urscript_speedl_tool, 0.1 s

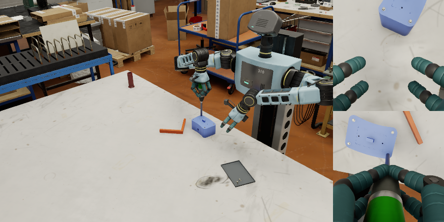R 145 736 1405, 1 100 -6, -76 4 65, 0, tips 20 -5 125, 19 5 126, -19 10 128, -19 -15 130. L 257 823 1212, -40 87 29, 59 0 81, 54, tips 19 35 118, 19 -35 118, -19 -35 118, -19 35 118. Base. Camera 929, -3 51 86, 100 6 0

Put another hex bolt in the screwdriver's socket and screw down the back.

speedl(in_tool([0.004, -0.008, -0.008, -0.04, -0.07, 0.03]), a=5) # right
rq_move(255) # right
set_thumb([0.000, 0.000, 0.000]) # right
set_index([0.000, 0.000, 0.000]) # right
set_middle([0.000, 0.000, 0.000]) # right
set_ring([0.000, 0.000, 0.000]) # right
speedl(in_tool([0.000, 0.000, 0.000, 0.00, 0.00, 0.00]), a=5) # left
rq_move(131) # left
set_thumb([0.000, 0.000, 0.000]) # left
set_index([0.000, 0.000, 0.000]) # left
set_middle([0.000, 0.000, 0.000]) # left
set_ring([0.000, 0.000, 0.000]) # left
set_base([0.000, 0.000, 0.00])
